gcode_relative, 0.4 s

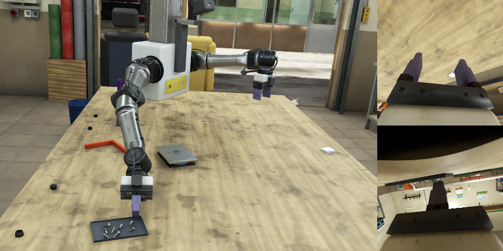R 509 -901 35, 49 -70 -52, 82 57 0, 0. L 555 -16 224, 0 0 -100, 21 98 0, 72. Base. Camera 1115 -1735 633, -45 84 -31, 87 49 6

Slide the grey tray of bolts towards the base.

T1 G91 G1 X-0.1 Y-0.9 Z-7.3 A-0.3 B-0.2 C0.1 S0.0
